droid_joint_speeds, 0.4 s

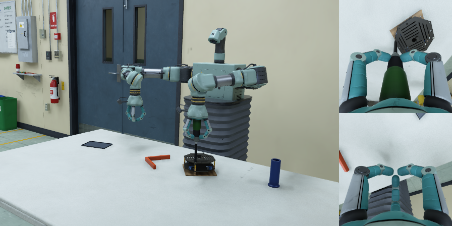R joints 91 58 -95 115 -123 104 -6, 441 -296 149, 0 1 -100, -87 -50 -1, 11, tips 0 -13 133, 12 7 132, -12 7 133. L joints 98 29 -105 72 -110 98 -130, 603 202 173, 1 0 -100, -78 -62 0, 23, tips 0 19 131, 17 -10 132, -18 -10 132. Torso joints 337. Base. Camera 1805 904 538, -80 -57 -18, -58 81 3

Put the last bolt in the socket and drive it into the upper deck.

[0.00, -0.01, 0.00, -0.01, 0.00, 0.00, 0.00, 0.92, 0.000, 0.000, 0.000, 0.000, 0.000, 0.000, 0.000, 0.000, 0.000, -0.02, 0.00, 0.00, 0.00, 0.00, -0.02, 0.01, 0.94, 0.000, 0.000, 0.000, 0.000, 0.000, 0.000, 0.000, 0.000, 0.000, 0.000, 0.000, 0.000, 0.000]
